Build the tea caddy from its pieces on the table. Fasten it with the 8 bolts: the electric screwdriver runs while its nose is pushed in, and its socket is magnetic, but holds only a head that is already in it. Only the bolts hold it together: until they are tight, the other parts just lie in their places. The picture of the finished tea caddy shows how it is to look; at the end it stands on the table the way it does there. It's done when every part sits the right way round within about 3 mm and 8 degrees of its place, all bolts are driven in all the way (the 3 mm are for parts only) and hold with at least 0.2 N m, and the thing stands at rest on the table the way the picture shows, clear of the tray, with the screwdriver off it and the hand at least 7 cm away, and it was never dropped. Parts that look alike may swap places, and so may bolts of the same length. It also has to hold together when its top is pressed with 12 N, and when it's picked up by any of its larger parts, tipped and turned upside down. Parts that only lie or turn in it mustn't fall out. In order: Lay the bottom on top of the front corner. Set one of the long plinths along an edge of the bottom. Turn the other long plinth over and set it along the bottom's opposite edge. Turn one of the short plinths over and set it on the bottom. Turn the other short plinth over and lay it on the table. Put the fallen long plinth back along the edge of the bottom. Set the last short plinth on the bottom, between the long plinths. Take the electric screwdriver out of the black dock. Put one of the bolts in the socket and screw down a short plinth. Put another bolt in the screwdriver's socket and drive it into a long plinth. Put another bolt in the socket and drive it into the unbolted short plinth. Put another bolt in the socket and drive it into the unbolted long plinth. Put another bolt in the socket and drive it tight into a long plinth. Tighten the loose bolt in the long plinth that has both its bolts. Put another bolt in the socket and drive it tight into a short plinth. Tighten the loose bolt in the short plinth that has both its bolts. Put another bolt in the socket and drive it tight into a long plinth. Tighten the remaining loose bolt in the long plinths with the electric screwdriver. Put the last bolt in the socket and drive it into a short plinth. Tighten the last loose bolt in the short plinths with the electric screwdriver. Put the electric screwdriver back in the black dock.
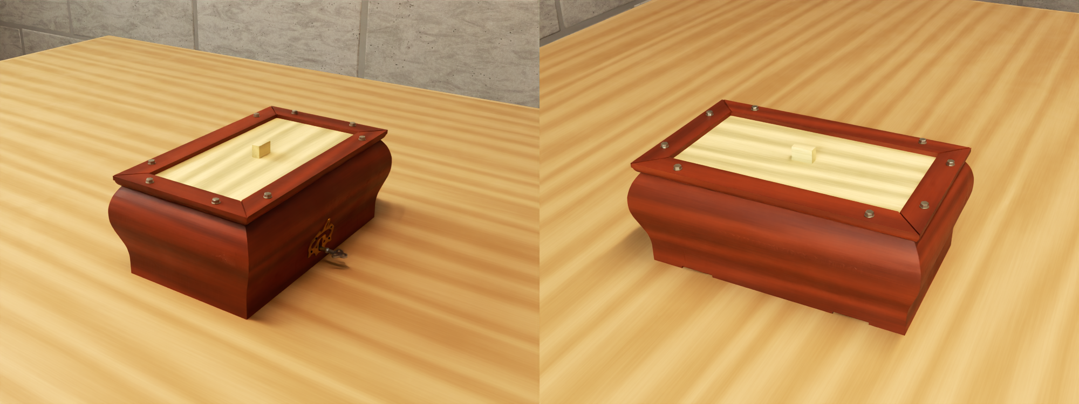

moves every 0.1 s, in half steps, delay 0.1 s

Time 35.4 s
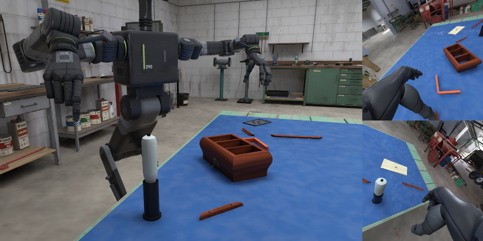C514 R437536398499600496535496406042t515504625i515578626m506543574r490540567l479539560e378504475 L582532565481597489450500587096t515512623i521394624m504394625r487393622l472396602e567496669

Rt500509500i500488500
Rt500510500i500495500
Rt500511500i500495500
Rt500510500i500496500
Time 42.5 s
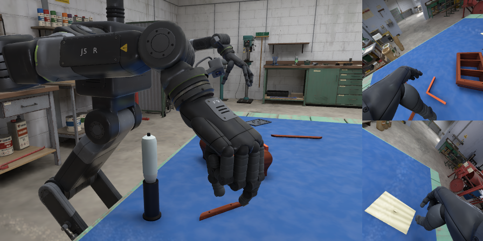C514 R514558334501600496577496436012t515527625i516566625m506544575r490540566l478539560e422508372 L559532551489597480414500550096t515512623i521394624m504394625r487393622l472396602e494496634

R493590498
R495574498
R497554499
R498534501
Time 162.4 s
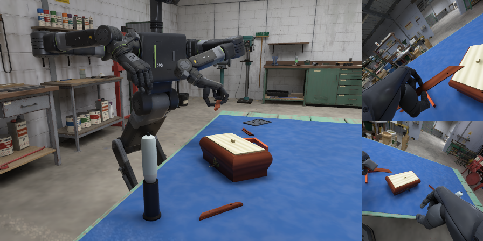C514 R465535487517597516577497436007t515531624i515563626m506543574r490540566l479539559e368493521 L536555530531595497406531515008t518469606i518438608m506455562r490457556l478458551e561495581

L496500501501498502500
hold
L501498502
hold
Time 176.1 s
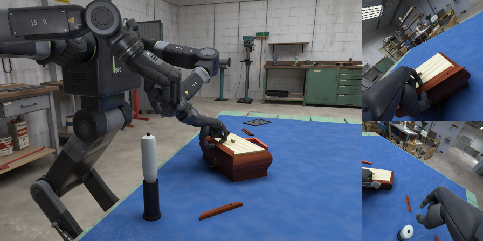C514 R488535397507597522598497481007t515531624i515563626m506543574r490540566l479539559e387493379 L530580471527596510410529466008t518469607i518438608m506455562r490457556l478458551e525511526

hold
L501498502
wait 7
Li501505498
hold
hold
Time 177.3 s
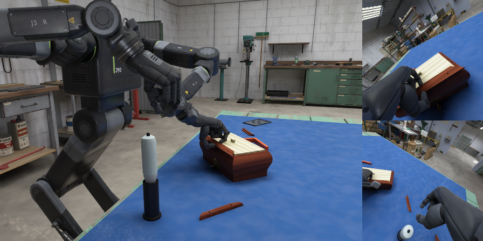C514 R488535397507597522598497481007t515531624i515563626m506543574r490540566l479539559e387493379 L530580471527596510410529467008t518469607i518438608m506455562r490457556l478458551e525511526

hold
hold
Lt500497498i500505498
hold
hold
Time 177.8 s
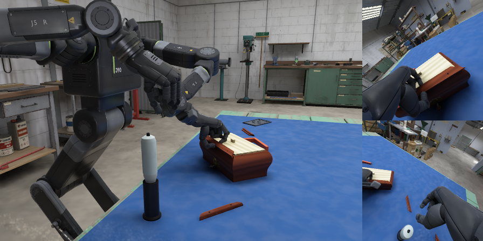C514 R488535397507597522598497481007t515531624i515563626m506543574r490540566l479539559e387493379 L530580471527596510410529467008t518469607i518438608m506455562r490457556l478458551e525511526

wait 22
L501498502
L501498504
L502496506500502500500
L502498506
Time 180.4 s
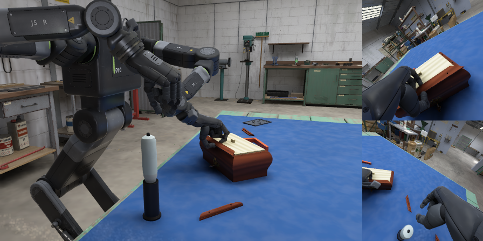C514 R488535397507597522598497481007t515531624i515563626m506543574r490540566l479539559e387493379 L530580472527596510410529467008t518469606i518438608m506455562r490457556l478458551e526511526

hold
L501500504
hold
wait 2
L501498502
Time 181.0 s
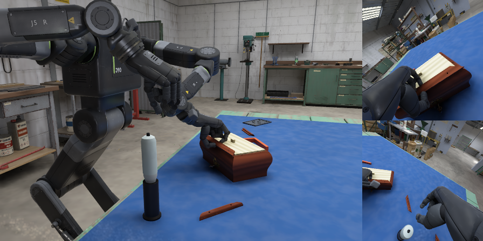C514 R488535397507597522598497481007t515531624i515563626m506543574r490540566l479539559e387493379 L531580472527596510410529467008t518469606i518438608m506455562r490457556l478458551e526511526

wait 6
Lt499498498
hold
hold
hold
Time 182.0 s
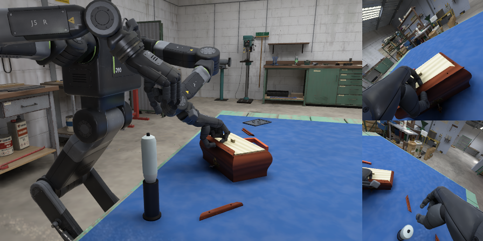C514 R488535397507597522598497481007t515531624i515563626m506543574r490540566l479539559e387493379 L531580472527596510410529467008t518469606i518438608m506455562r490457556l478458551e526511526

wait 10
Lt500499499i501504498
Lt500499500i500501500
Lt500501500i500499500
Lt500502500i500499500
Lt500503500i500498499
Lt500503501
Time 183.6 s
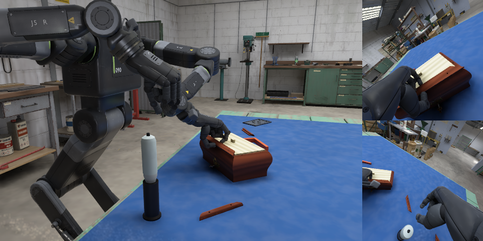C514 R488535397507597522598497481007t515531624i515563626m506543574r490540566l479539559e387493379 L531580472527596510410529467010t518471606i518436608m506455562r490457556l478458551e526511526

Lt499504500i499495500m500501502r500501502l500501501
Lm500501506r500502504l500501503
Lt500501499m500500507r500503505
Lm500500506r500501506l501501506
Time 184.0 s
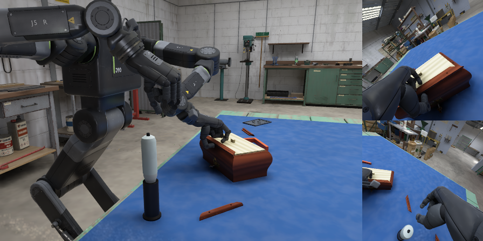C514 R488535397507597522598497481007t515531624i515563626m506543574r490540566l479539559e387493379 L531580472527596510410529467016t517475606i517432608m506456567r490459559l478459553e526511526

Lm500500506
Lr500499503l500500503
Lr500500502l500500502
L501494502
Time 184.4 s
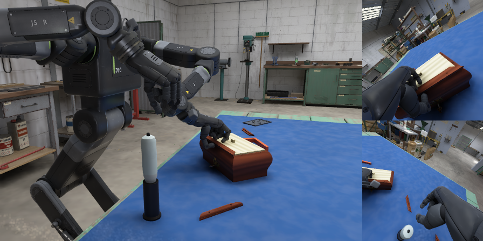C514 R488535397507597522598497481007t515531624i515563626m506543574r490540566l479539559e387493379 L531580472527596510410529467016t517475606i517431608m506456573r490459564l478460558e526511526

L501490502r500501501
L497482503r500500501
L492474507r500500501
L488462513
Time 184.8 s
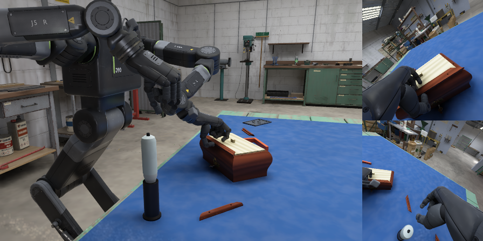C514 R488535397507597522598497481007t515531624i515563626m506543574r490540566l479539559e387493379 L530577472527596510410529467016t517475606i517431608m506456574r490460566l478460559e526509527

L484458515m500500501
L485464512
L490476508
L495486504
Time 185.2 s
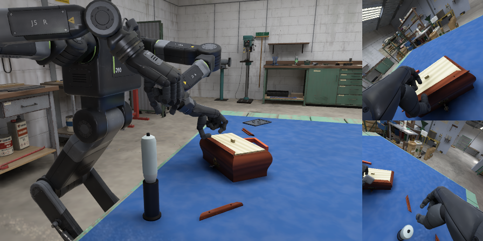C514 R488535397507597522598497481007t515531624i515563626m506543574r490540566l479539559e387493379 L528570474527596510410529467016t517475606i517431608m506456574r490460566l478460559e528507529

L499494503
hold
hold
hold
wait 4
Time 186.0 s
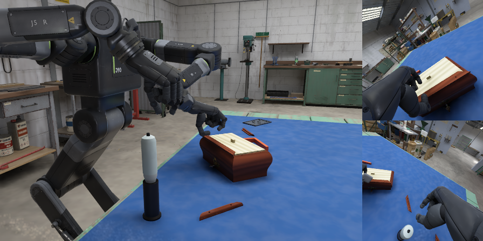C514 R488535397507597522598497481007t515531624i515563626m506543574r490540566l479539559e387493379 L527569474527596510410529467016t517475606i517431608m506456574r490460566l478460559e528506529

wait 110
Rt500497501i500505501
Rt500484502i499519502
Rt500469501i499531500
Rt500464498i500534497
Rt500472496i501524496
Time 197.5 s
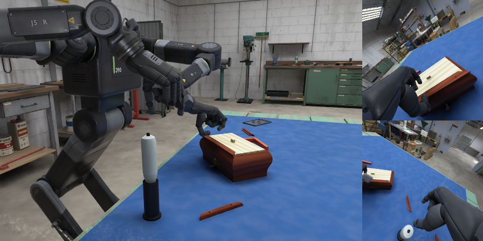C514 R488535397507597522598497481051t515503626i514593626m506543574r490540566l479539559e387493379 L527569474527596510410529467016t517475606i517431608m506456574r490460566l478460559e528506529

Rt500485497
hold
hold
hold
hold
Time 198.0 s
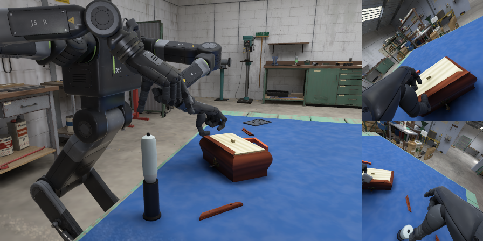C514 R488535397507597522598497481072t515488623i515605624m506543574r490540566l479539559e387493379 L527569474527596510410529467016t517475606i517431608m506456574r490460566l478460559e528506529

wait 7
R500496500t500505502i500489502 L499494503
R497494499t500510502i500484500 L499484503
R495492493498502501500t500512501i500484496 L501468504499502503500e504466500
R491488486498506501500t500511500i500488488 L502452512498504505500e508438510
R488484479498508501500t500507499i501488484 L506438526497508508500
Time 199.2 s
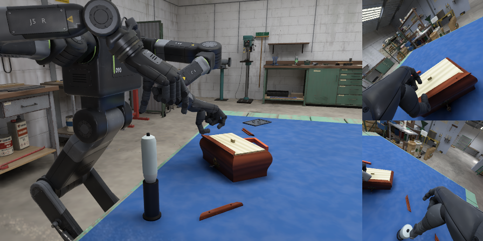C514 R488534396507597522598497480051t515499626i515587622m506543574r490540566l479539559e386491379 L527565475526596509409528468016t517475606i517431608m506456575r490460566l478460559e529500530

R483480472496508500500t500504497i501490488 L510428543492512514500e523434572
R480482471496508500500t500507492i501491494 L517430562489518521500e529450615
R480480469496508500500t501512483i500498499 L527434577487524527500
R480478471496508501500i500497500 L532444588487530527500
